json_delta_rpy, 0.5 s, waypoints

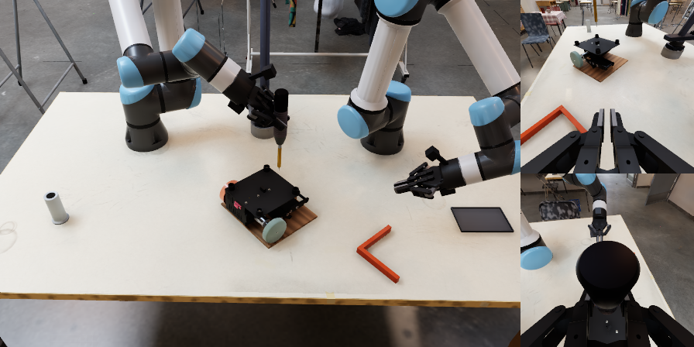R 423 41 335, 14 77 -62, 98 -18 0, 33. L 444 384 137, -15 -85 -50, -98 17 0, 8. Camera 1334 13 937, -76 -2 -65, -2 100 0

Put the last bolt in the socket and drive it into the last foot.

{"right": {"position": {"x": -3.5, "y": -99.2, "z": -25.1}, "grip": 0.27}, "left": {"position": {"x": 0.0, "y": 0.0, "z": 0.2}, "rotation": {"roll": 0.1, "pitch": 0.0, "yaw": 0.0}, "grip": 0.11}}
